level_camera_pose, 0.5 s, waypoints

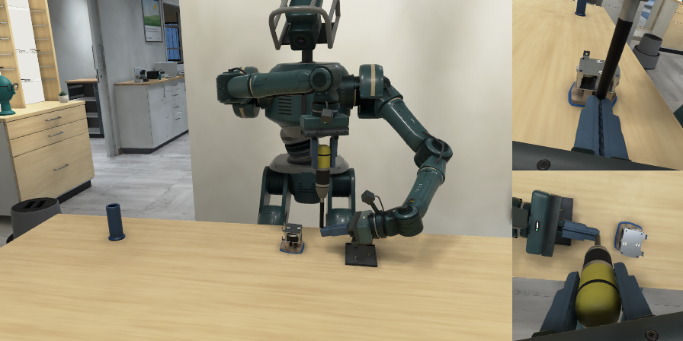R 161 286 1023, -1 100 -1, -99 -1 -13, 35. L 171 472 1019, -90 27 35, 36 0 93, 1. Base. Camera 530, -1 28 96, 100 3 0
R540571506499600499401499487035 L543618505410527535536500593001 B500500500

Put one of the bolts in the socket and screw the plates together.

R540571506499600500402499518000 L543618505410526535536500593003
